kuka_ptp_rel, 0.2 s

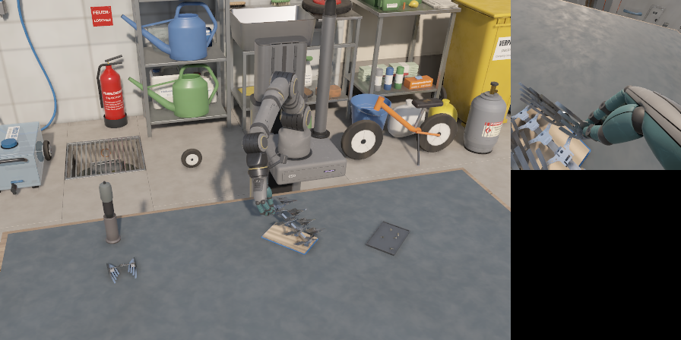R joints 36 35 3 75 19 49 0, 545 -241 877, -1 43 -90, 78 -56 -27, 0, tips 13 35 105, 18 44 105, 4 44 105. Torso joints 429. Base. Camera 1837 -656 1843, -82 23 -52, 26 97 1

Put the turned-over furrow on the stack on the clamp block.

PTP_REL {A1 0.04, A2 0.19, A3 0.03, A4 0.11, A5 0.08, A6 -0.28, A7 -0.16}
